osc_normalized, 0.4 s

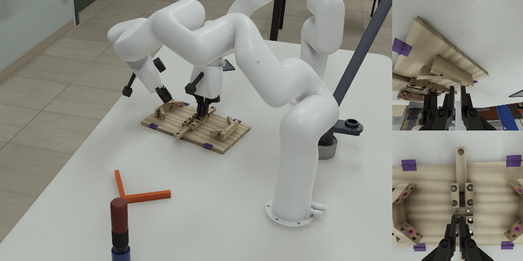R 383 -45 64, 6 19 -98, 94 -35 -1, 6. L 520 -66 83, -48 -26 -84, 45 -89 2, 11. Camera 65 1464 896, 19 -84 -51, -97 -24 4

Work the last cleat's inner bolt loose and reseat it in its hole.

[0.000, 0.000, 0.000, 0.000, 0.000, 0.000, 1.00, 0.000, 0.000, 0.000, 0.000, 0.000, 0.000, 0.75]
